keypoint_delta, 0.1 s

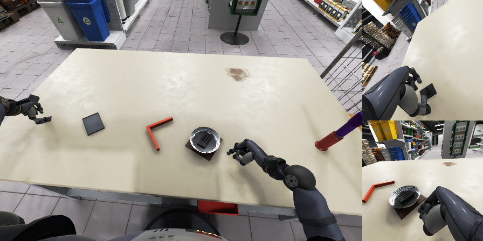R 190 549 256, -67 73 15, 13 -8 99, 0, tips 21 44 80, 17 47 124, 6 43 74, -10 40 66, -22 39 59. L -672 578 459, 0 100 1, 43 1 -91, 20, tips 16 -22 106, 17 -71 107, 6 -44 71, -10 -40 63, -21 -40 57. Base. Camera 1359, 0 80 60, 100 0 0

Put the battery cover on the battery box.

R500500500t500500500i500502501m500500500l500500500 L503516498498500504502500496t501498500i500502500m500500498r500500499l500500498 B500500500
